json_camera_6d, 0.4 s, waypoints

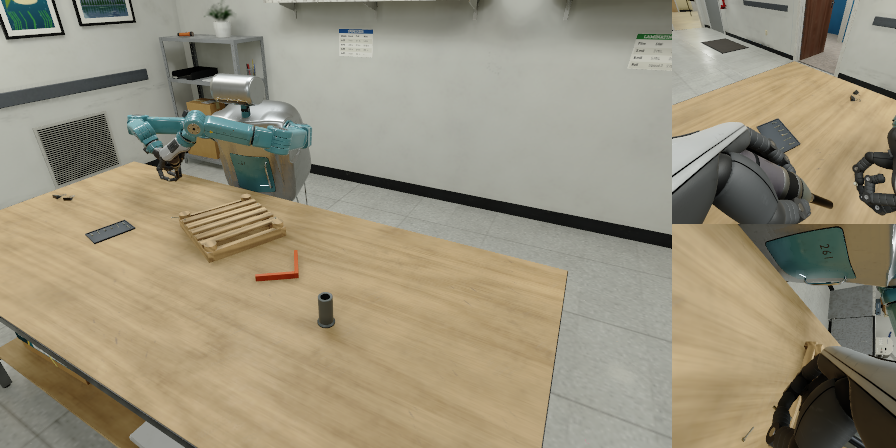R -677 -170 1659, -1 99 -12, 96 4 27, 0, tips 18 39 106, 19 52 107, 7 44 63. L -590 -223 1494, -17 37 91, 81 -48 34, 25, tips 19 -26 124, 23 -67 124, 6 -66 123. Base. Camera 761, -2 -87 -49
{"right": {"position": [-0.677, -0.170, 1.659], "rotation": [-0.278, 0.115, 0.954, 0.961, 0.044, 0.274], "gripper": 0.000, "thumb": [0.018, 0.039, 0.106], "index": [0.019, 0.052, 0.107], "middle": [0.007, 0.044, 0.063]}, "left": {"position": [-0.590, -0.223, 1.494], "rotation": [-0.566, -0.796, 0.216, 0.807, -0.482, 0.341], "gripper": 0.025, "thumb": [0.019, -0.026, 0.124], "index": [0.023, -0.067, 0.124], "middle": [0.006, -0.066, 0.123]}, "base": [0.000, 0.000, 0.000]}

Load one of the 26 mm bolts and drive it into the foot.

{"right": {"position": [-0.677, -0.170, 1.659], "rotation": [-0.275, 0.116, 0.954, 0.961, 0.043, 0.272], "gripper": 0.000, "thumb": [0.019, 0.042, 0.105], "index": [0.020, 0.047, 0.104], "middle": [0.007, 0.045, 0.063]}, "left": {"position": [-0.634, -0.219, 1.519], "rotation": [-0.532, -0.832, 0.157, 0.824, -0.465, 0.325], "gripper": 0.010, "thumb": [0.020, -0.058, 0.112], "index": [0.022, -0.052, 0.119], "middle": [0.005, -0.050, 0.115]}, "base": [0.000, 0.000, 0.000]}
